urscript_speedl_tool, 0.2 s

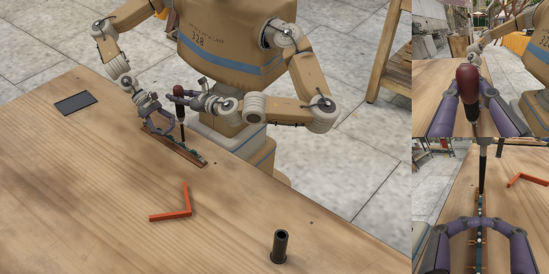R -143 1122 1267, 63 50 -59, -68 0 -74, 0, tips 0 -6 130, 0 5 130. L -97 932 1252, -68 20 70, 71 -2 70, 12, tips 0 -8 150, 0 -36 157. Base. Camera 1178, -1 67 74, 100 1 0

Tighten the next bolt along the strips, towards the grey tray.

speedl(in_tool([-0.001, 0.002, -0.001, 0.00, 0.00, 0.00]), a=5) # right
rq_move(255) # right
set_thumb([0.000, 0.000, 0.000]) # right
set_index([0.000, 0.000, 0.000]) # right
speedl(in_tool([0.007, 0.003, 0.036, -0.64, 0.08, 0.13]), a=5) # left
rq_move(255) # left
set_thumb([0.000, -0.015, -0.020]) # left
set_index([0.000, 0.000, 0.000]) # left
set_base([0.000, 0.000, 0.00])
